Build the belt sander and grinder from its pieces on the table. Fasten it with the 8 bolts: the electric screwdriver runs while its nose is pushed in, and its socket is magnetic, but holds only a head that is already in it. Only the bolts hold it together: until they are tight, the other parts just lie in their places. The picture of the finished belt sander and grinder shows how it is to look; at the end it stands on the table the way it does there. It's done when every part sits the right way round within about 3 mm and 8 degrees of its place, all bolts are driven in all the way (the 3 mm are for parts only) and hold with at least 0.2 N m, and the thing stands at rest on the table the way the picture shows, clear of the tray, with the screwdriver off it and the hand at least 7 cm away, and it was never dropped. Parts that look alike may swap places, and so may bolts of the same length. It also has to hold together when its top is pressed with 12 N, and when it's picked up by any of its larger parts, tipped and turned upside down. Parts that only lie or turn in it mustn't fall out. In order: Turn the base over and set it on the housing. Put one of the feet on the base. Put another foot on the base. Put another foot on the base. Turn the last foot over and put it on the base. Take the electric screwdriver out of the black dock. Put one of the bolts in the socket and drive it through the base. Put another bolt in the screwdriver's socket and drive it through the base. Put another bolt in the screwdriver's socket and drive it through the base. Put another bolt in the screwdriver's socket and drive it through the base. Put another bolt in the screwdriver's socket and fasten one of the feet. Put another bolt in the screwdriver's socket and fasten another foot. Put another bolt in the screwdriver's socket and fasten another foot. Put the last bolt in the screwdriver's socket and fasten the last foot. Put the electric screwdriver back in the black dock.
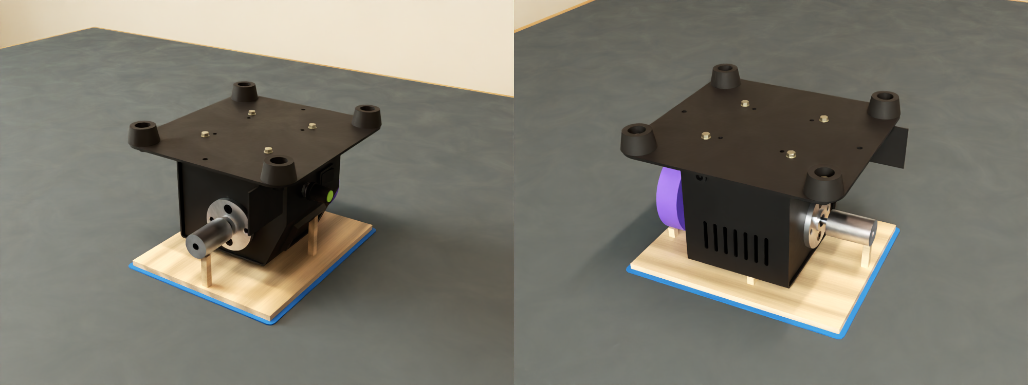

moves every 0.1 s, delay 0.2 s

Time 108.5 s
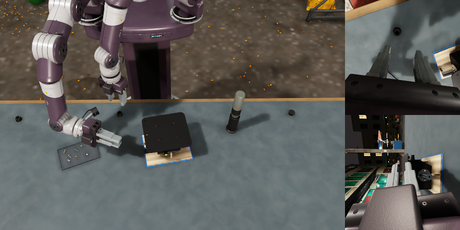C553 R453738402592511462481596480013e406668450 L447746456502600500590498456046e472626482

R452501472489521518500 L494524505500503501500
R450501476491521518500 L496516503
R449503480493520518500 L499508502499501501500
R449504483495519519500
R446503487497518519500
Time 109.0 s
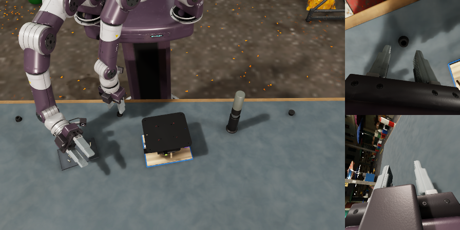C553 R427739386564524427443579476046e398661452 L444760458501600501587499451046e465639480

R445503491499517518500
R444503495500517518500
R444503499502517518500
R445504503503516517500
R446503507504516517500
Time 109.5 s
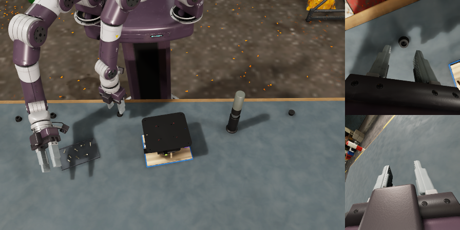C553 R397742381528537411416554496046e392656456 L444760458501600500587499451046e465640480

R446503511506515516500
R445503515507515515500
R446504518508515515500
R448505521510514514500
R450504524511513513500e490493504
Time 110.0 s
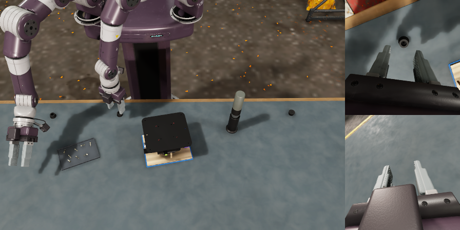C553 R367744386491548413407526524046e386652460 L444760458501600500587499451046e465640480

R453503527512513512500
R455506531514512511500
R459510537517510509500 L501500501
R470510543523503505500
R481510549528498500500
